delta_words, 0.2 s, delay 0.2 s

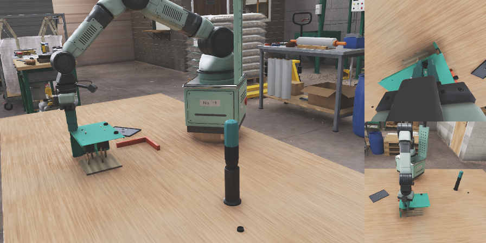R -399 342 1143, 0 100 0, -18 0 98, 15. Camera 479, -2 29 96, 100 5 0

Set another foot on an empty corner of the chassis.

R down 3 open 15
